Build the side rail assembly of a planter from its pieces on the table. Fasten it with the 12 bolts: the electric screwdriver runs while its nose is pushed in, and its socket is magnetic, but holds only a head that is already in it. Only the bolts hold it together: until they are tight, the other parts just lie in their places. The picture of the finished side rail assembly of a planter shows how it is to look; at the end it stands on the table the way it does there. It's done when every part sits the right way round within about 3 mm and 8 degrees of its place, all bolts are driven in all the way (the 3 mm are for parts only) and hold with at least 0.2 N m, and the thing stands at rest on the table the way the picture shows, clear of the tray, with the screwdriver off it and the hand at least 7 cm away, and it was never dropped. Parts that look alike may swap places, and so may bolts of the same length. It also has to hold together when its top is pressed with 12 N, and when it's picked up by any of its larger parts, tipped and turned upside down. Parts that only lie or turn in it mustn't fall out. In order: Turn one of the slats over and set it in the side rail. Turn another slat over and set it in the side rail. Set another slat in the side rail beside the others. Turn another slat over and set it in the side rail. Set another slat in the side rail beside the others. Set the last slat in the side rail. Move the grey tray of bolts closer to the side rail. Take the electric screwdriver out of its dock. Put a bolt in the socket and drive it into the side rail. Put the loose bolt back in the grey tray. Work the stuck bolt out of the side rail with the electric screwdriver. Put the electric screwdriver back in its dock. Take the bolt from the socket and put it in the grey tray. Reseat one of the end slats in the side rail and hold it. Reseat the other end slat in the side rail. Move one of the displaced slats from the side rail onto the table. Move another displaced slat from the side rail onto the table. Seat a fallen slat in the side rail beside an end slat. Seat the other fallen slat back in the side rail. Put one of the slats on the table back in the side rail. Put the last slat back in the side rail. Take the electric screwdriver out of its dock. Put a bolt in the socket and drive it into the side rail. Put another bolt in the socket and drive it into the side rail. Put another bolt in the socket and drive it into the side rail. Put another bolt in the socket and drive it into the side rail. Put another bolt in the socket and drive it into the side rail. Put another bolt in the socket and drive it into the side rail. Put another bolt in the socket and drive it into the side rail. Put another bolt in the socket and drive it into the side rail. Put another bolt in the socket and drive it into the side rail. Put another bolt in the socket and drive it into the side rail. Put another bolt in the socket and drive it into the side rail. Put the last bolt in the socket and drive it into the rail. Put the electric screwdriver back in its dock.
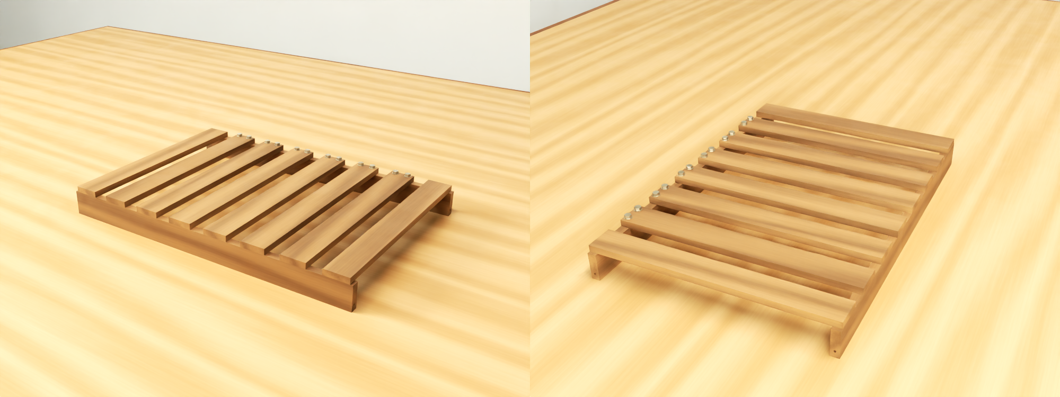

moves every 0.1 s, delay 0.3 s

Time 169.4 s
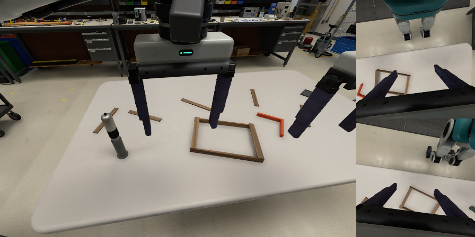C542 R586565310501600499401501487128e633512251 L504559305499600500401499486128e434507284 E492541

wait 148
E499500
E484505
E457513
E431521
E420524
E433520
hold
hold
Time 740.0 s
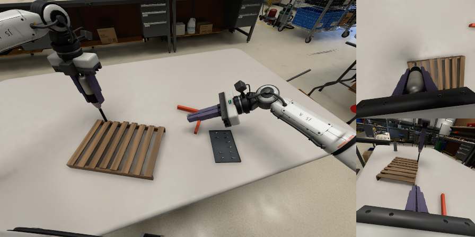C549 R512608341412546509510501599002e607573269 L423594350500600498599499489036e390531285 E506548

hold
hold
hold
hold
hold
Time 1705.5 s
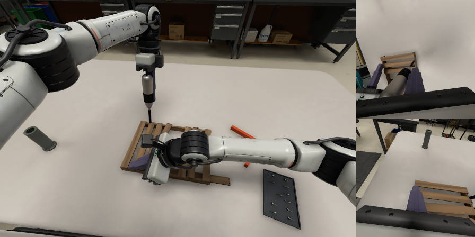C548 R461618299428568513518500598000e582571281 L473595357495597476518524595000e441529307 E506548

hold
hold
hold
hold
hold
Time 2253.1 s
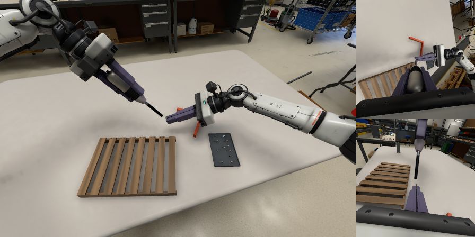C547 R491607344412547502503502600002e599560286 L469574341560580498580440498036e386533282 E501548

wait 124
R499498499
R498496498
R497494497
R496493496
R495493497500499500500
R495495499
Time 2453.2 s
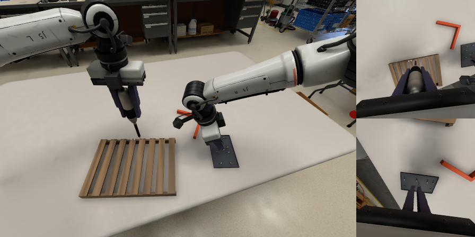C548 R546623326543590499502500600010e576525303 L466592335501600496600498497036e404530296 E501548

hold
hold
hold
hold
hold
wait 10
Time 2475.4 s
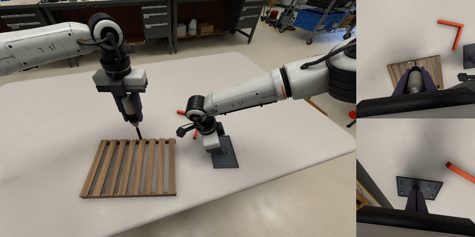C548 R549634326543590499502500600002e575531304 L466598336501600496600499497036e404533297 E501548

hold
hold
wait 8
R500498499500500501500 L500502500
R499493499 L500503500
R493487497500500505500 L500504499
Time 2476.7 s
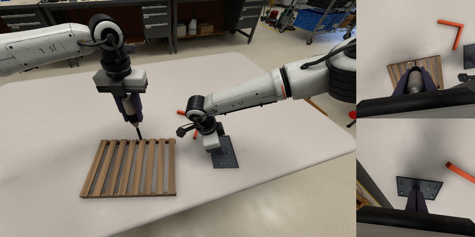C548 R549634326543590499502500600002e575531304 L466598336501600496600498497036e404533297 E501548

R484485493500500509500 L500505499
R475487488499500516500
R466490484499500522500 L500504499
R461493482499499525500
R458494482499499527500 L500504500
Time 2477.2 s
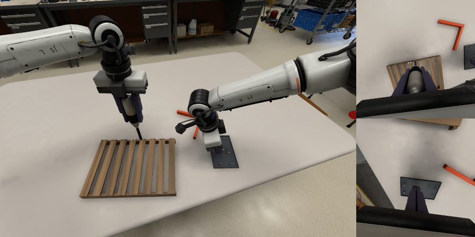C548 R544629324533594500502500600002e579528303 L466599337501600496600499497036e404533297 E501548

R457494482499500528500
R457493481499500528500e530513488 L500504499
R456492481499499528500 L500504499e500499500
R456491481500499528500
R460493483500500526500
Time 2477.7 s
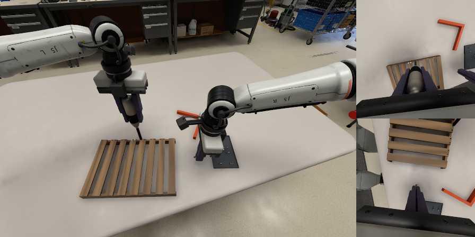C548 R522625314485599499501501600002e596529298 L466599337501600496600499497036e404534297 E501548

R466497484500500523500
R475503489500499517500
R485510494500500510500
R493513498
R499514499500500501500 L500504499
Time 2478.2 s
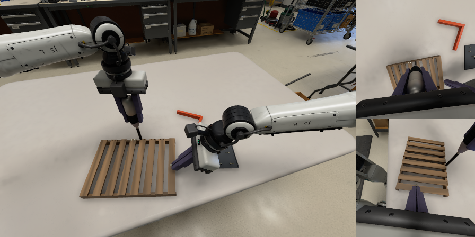C548 R502623305445584499499501600002e607540292 L466599337501600496600499497036e404533297 E501548

R501512499
R500509500
R501509500
R501510500
L500505500
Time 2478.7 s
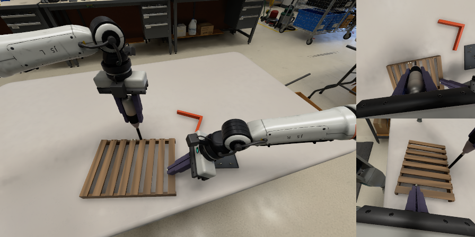C548 R498628304437578499499501600002e607547291 L466599337501600497600499497036e404533297 E501548

hold
hold
hold
hold
L500504500
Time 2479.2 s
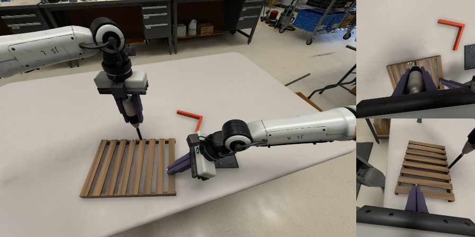C548 R498628304437577499499500600002e608547291 L466600337501600497600499497036e404533298 E501548

hold
hold
hold
hold
L500504500
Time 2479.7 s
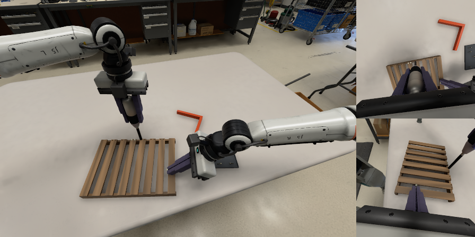C548 R498628304437577499499501600002e608547291 L466600337501600497600499497036e404533298 E501548

hold
hold
L500505500
hold
hold
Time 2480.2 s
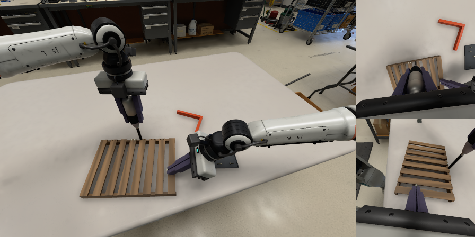C548 R498628304437577499499501600002e608547291 L466600337501600496600499497036e404533298 E501548

hold
hold
hold
hold
hold
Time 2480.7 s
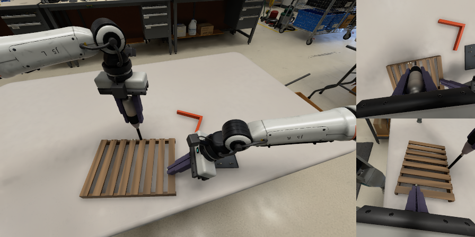C548 R498628304437577499499501600002e608547291 L466600337501600496600499497036e404533298 E501548

hold
hold
hold
hold
L500504500
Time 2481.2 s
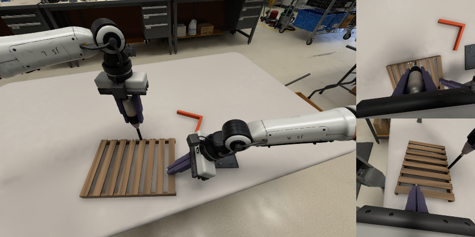C548 R498628304437577499499501600002e608547291 L466600337501600496600499497036e404533298 E501548

hold
L500505500
hold
L500505500
hold
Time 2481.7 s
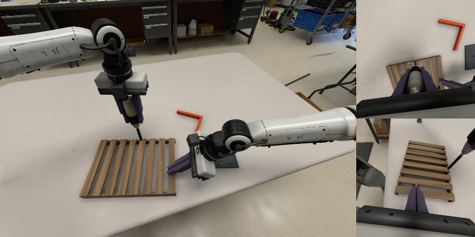C548 R498628304437577499499501600002e608547291 L466600337501600496600499497036e404533298 E501548

L500505500
hold
L500506499
hold
hold
hold
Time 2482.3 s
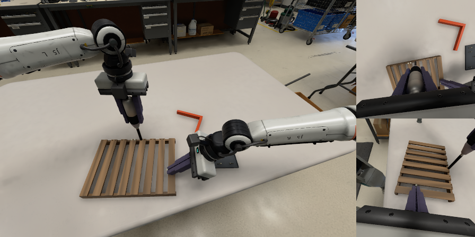C548 R498628304437577499499500600002e608547291 L466600337501600496600499497036e404534298 E501548

hold
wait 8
L500505500
L500502500
L499499500
R501510500 L498498500499500498500
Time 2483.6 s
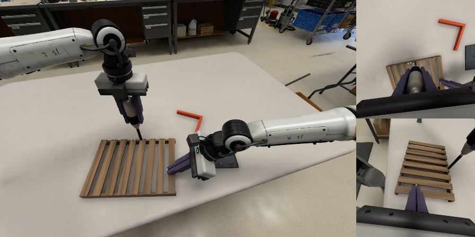C548 R498628304437577499499500600002e608547291 L466601337501600497600499497036e404534298 E501548

L496499500499500496500
L494499500499500493500
L492500500499500492500
L495500501499500495500
hold
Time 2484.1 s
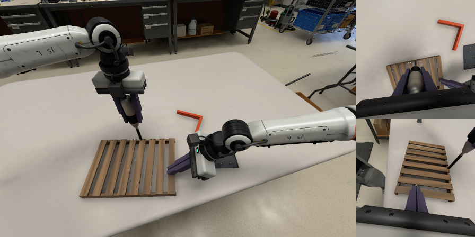C548 R498628304437577499499501600002e608547291 L465599337504600496600496497036e402534296 E501548

L501499500499500500500
hold
hold
hold
hold
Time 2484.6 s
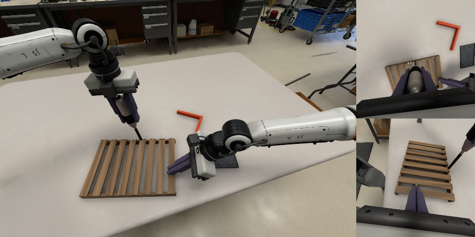C548 R498628304437577499499501600002e608547291 L463600337511599496599489497036e398535293 E501548

hold
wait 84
L497500500499500496500
L494501500499500492500
L489502500499500487500
L485504500498501484500
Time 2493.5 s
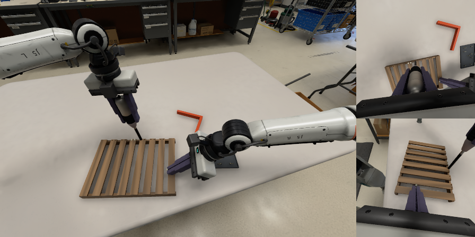C548 R498628304437577499499501600002e608547291 L463600337511599496599489497036e398535293 E501548

L485504500499501484500
L487503500499500486500
R501509500 L492499500499500491500
R501507500 L498493500
R501505500 L505487502499500498500
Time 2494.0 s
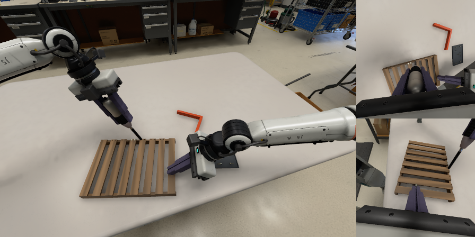C548 R498628304437577499499501600002e608547291 L457601337533594496594467497036e387540284 E501548

R501502500 L510482505500500497500
R501499500 L517478508501499494500
R501496500 L524474512502499491500
R499493499e499493501 L527474513502499489500
R500491500 L526478512501499489500
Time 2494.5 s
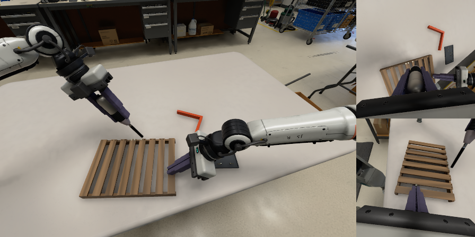C548 R498628304437578499499501600002e607547291 L457596338542590495590457497036e385541281 E501548

R500489506 L521484510501499492500
R500488515 L514490507501499495500
R499488525500501499500 L508493504501500497500
R499491534
R500494541500501499500
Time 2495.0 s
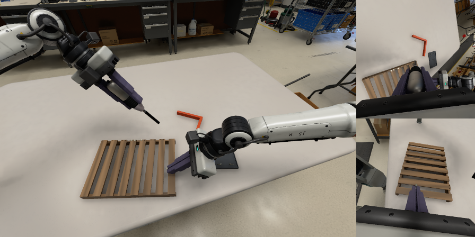C547 R492619302438578498498501600002e602539290 L464579341557582498582443499036e383535283 E501548

R501496545500502499500
R501497546
R501498546501502499500
R500498543
R499496538501502499500
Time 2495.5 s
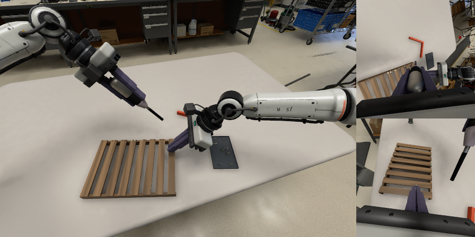C547 R492614322439579499500502600002e597539293 L466578342559580499580441498036e384535283 E501548

R498494529
R496493520500501499500
R495493511
R496494504
R498497501
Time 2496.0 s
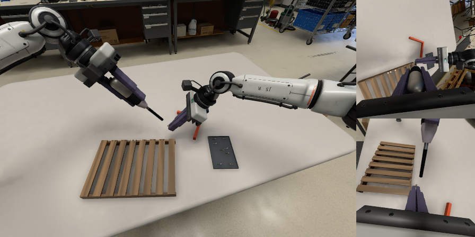C547 R491612343440580500503502600002e588541297 L466578342559580499580441498036e384535283 E501548

R499499500
hold
hold
hold
hold
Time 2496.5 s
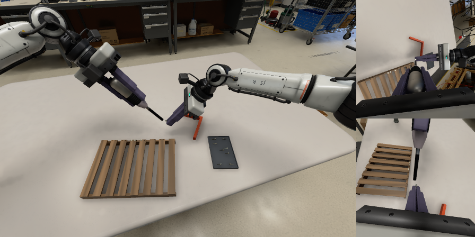C547 R490610346441581501503502600002e585540298 L466578342559580499580441498036e384535283 E501548

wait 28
R500499499
R499498497
R498496496
R497495495
R496495496
R496495498
R497495499
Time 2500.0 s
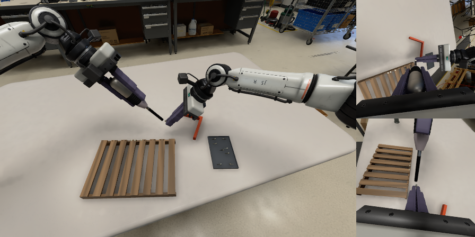C547 R489609345441581501503502600002e586540298 L466578342559580499580441498036e384535283 E501548

R498497500
R499498500500500499500
R499499500
R499499500500500497500
R499499500500500493500
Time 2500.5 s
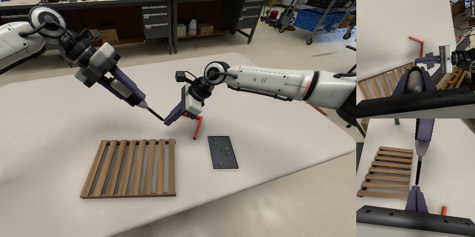C547 R487607344441581500503502600002e585538298 L466578342559580499580441498036e384535283 E501548

R499499500500500490500
R500498500500500488500
R502498500500500487500
R502497499500500487500
R501498499500500490500
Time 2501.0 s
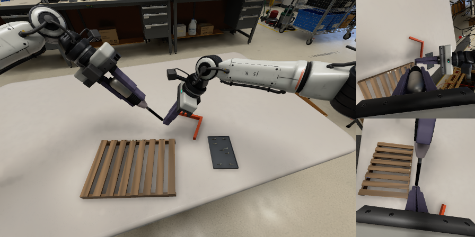C547 R487606344449586500503501600002e580534300 L466578342559580498580441498036e384535283 E501548

R501498500500500495500
hold
R500499500
hold
hold
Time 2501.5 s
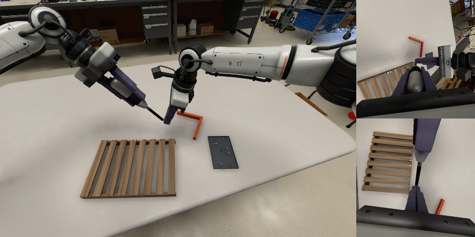C547 R488605344467595500504501600002e570528302 L466578342560580498580440498036e384535283 E501548

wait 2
L500500500502501500500
R500499499 L499500500507508500500
L499499500511516500500
L499499501514520500500
L500500501516521500500
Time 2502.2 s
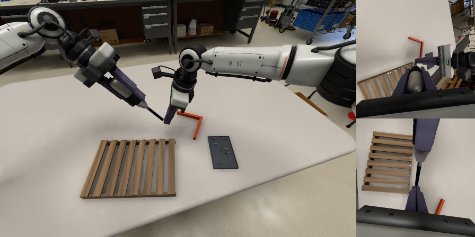C547 R488605344467594500504501600002e570528302 L466578342560580499580440497036e383535283 E501548

R500500499 L500500500517522500500
L500500500518523500500
L499500501519525500500
R499499500 L499500501519525499500
L499499501518524499500
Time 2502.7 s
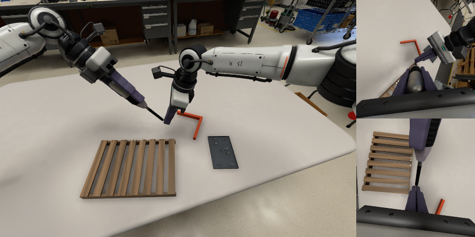C547 R488605344467594500504501600002e570528302 L466578342560580498570446453036e384537283 E501548

L500499501517522500500
L500499500512516500500
L500499500506508500500
R500500500 L500499500499498500500
L500499499495491500500
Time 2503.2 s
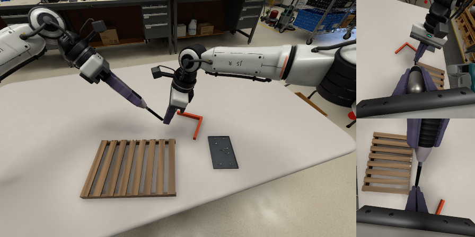C547 R488605344467594500504501600002e570528302 L465579343559581498538469413036e384539283 E501548

R500499500 L500498499496493499500
hold
R500500500
hold
hold
